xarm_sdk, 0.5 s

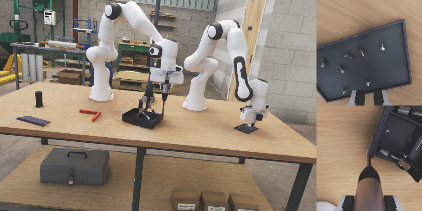R 399 107 213, 0 0 -100, -2 -100 0, 37. L 406 672 38, 0 0 -100, -45 89 0, 11. Camera 1781 46 527, -95 2 -30, -1 99 10
right.set_servo_cartesian([399.2, 107.0, 213.2, -179.9, -0.1, -0.9])
right.set_gripper_position(394)
left.set_servo_cartesian([405.9, 672.4, 38.1, -179.9, 0.1, -153.2])
left.set_gripper_position(120)

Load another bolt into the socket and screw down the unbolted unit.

right.set_servo_cartesian([399.6, 107.1, 211.8, -179.9, -0.1, -0.9])
right.set_gripper_position(289)
left.set_servo_cartesian([406.0, 672.4, 38.2, -179.9, 0.1, -153.2])
